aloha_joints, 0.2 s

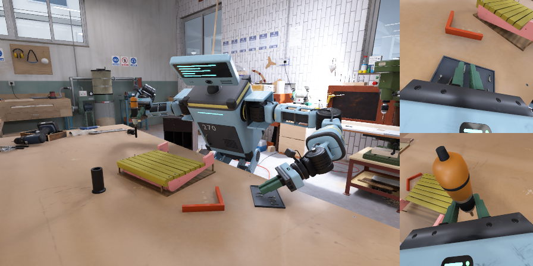R joints 98 67 -36 136 -112 73 38, 516 -243 985, 75 35 -56, 42 -91 0, 35. L joints 108 87 -90 88 -25 49 -87, 532 460 792, 51 -70 -50, -81 -59 0, 13. Torso joints 267. Base. Camera 1240 719 1153, -78 -59 -22, -60 80 0
[1.886, 1.518, -1.567, 1.542, -0.445, 0.862, -1.522, 0.12, 1.714, 1.176, -0.631, 2.372, -1.948, 1.274, 0.671, 0.32, 0.267, 0.000, 0.000, 0.000]

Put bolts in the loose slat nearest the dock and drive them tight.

[1.887, 1.518, -1.566, 1.542, -0.447, 0.862, -1.520, 0.12, 1.715, 1.177, -0.630, 2.373, -1.947, 1.274, 0.672, 0.00, 0.267, 0.000, 0.000, 0.000]
